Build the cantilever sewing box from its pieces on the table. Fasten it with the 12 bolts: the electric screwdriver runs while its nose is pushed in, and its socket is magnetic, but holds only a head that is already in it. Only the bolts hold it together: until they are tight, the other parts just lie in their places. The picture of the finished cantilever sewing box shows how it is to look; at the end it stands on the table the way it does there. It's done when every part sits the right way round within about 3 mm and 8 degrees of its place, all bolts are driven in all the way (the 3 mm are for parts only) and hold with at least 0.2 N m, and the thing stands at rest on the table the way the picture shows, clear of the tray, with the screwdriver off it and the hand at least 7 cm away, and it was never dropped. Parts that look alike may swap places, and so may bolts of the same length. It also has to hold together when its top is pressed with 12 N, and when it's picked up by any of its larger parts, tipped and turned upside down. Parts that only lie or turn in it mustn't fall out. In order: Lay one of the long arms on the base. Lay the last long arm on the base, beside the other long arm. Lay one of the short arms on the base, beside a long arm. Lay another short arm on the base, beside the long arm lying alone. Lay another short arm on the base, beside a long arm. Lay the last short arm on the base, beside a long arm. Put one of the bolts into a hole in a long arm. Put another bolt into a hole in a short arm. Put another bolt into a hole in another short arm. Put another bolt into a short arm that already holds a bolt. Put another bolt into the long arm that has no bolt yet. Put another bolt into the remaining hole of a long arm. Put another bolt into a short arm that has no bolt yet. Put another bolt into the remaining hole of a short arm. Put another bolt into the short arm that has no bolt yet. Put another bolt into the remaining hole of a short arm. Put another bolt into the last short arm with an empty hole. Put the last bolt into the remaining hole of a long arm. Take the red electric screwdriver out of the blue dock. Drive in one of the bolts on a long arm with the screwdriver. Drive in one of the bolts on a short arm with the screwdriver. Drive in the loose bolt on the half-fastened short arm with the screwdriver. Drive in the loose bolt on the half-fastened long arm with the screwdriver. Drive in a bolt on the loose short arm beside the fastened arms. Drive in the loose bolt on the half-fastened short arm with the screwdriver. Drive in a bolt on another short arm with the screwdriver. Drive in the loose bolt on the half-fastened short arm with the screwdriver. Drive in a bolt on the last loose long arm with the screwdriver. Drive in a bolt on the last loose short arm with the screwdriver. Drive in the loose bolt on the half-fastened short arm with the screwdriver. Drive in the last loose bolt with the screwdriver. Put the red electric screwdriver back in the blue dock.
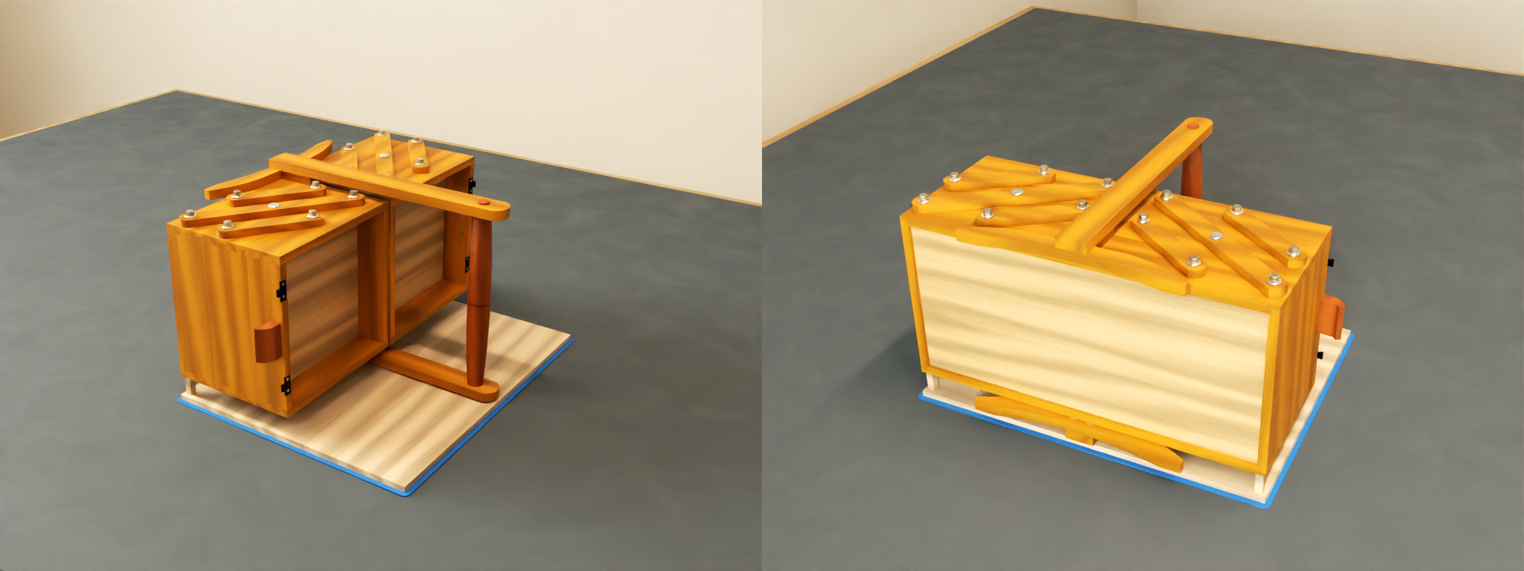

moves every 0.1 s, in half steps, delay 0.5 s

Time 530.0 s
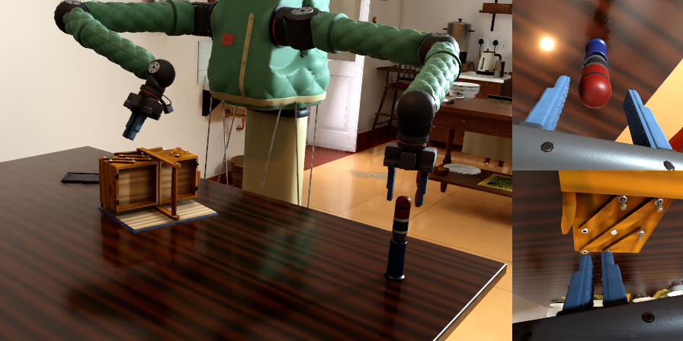C516 R406606691462585464582513445010e338524796 L589612587500600500592500462059e632532705

R448536585547486488500
R450536583547486486505
R448540583547488486500
R451542580544488485500
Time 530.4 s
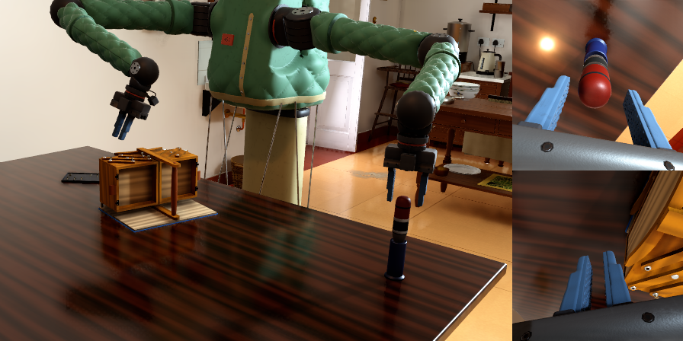C516 R395611709465593492587529460014e333521804 L589613586500600500592500462059e632532705

R451544578544488483500
R453546576544488481500
R455548574542490479500
R456550572542490477504
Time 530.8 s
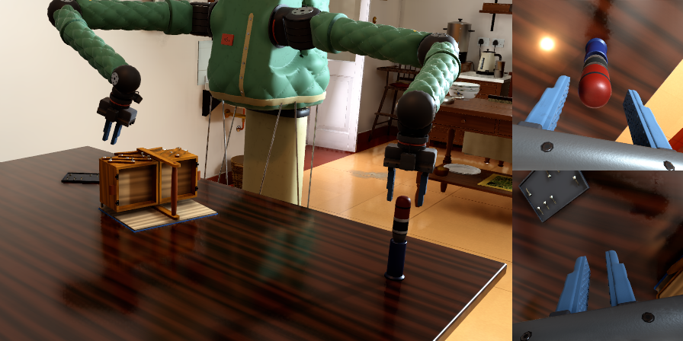C516 R384619726472594521592532480019e328523811 L589613586500600500592500462059e632532705

R456552570538492477500
R456556568534492478497
R461558561526494483500
R472554548517498490500e506538497
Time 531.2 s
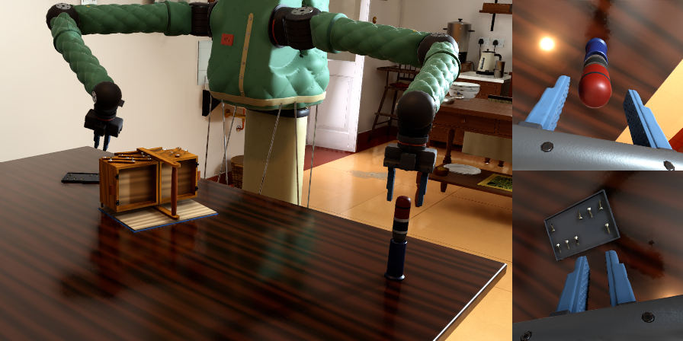C516 R374629742481586548597524497019e325529817 L589613586500600500592500462059e632532705

R482546532
R490536519
R497516508500498500500
hold
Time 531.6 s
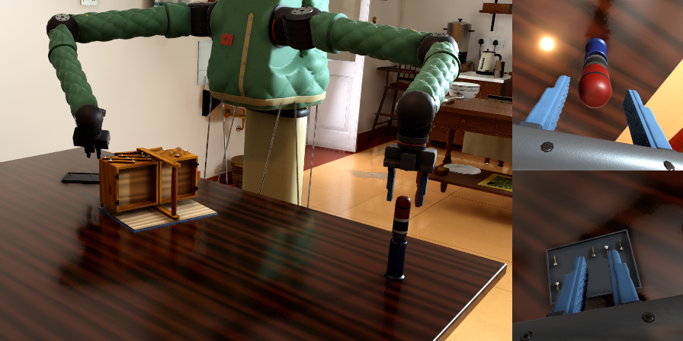C516 R364640757490572569600506508023e324539821 L589613586500600500592500462059e632532705

hold
hold
hold
hold
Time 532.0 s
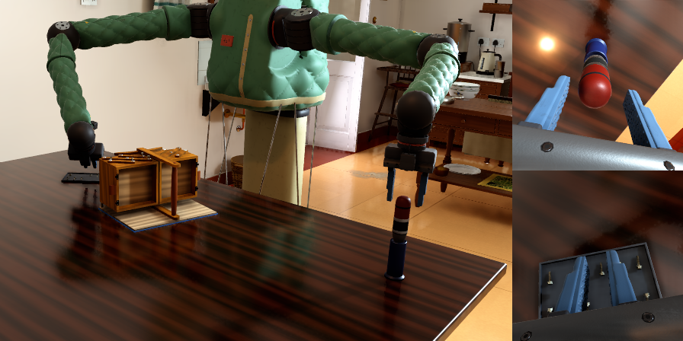C516 R360650764493567574600500509020e324545823 L589613586500600500592500462059e632533705

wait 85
R500502502500502500492
R500512502500504500500
R500520502500506500500
R498522502498506500500
R498520502498504500500
R500516502
